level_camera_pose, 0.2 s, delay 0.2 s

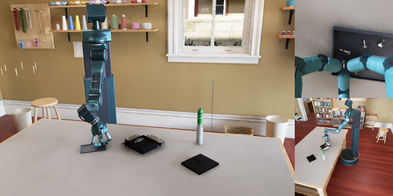R -297 774 1513, 3 99 16, -98 0 19, 12, tips 0 -14 136, 13 7 136, -13 7 136. Base. Camera 1548, -1 30 95, 100 3 0
R426693628503599516402500519012t500500500i500500500m500500500 B500500500

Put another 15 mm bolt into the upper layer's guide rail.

R426696628503599516402500520004t500503498i496498498m504498498
